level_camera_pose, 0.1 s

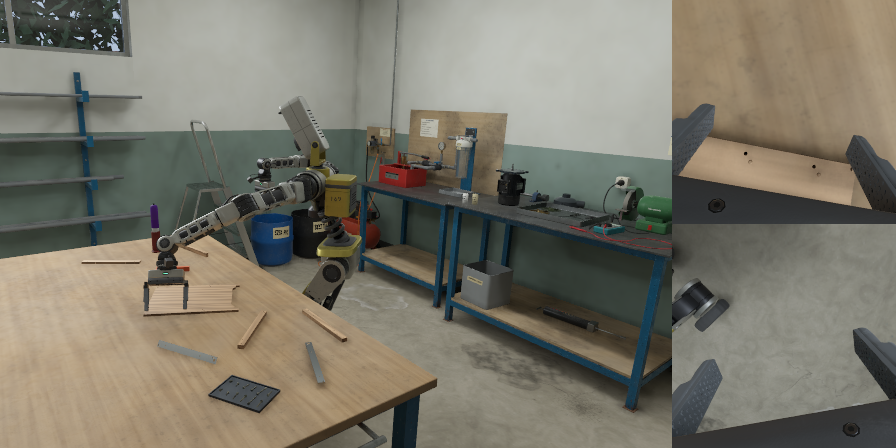R -357 527 2438, 0 100 0, -75 0 67, 110. L -544 671 1454, 9 87 -49, -98 0 -18, 110. Base. Camera 708, 1 25 97, 100 -3 0
R411632860500600500425500567110 L364668613509587451402500482110 B500500500

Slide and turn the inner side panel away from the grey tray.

hold
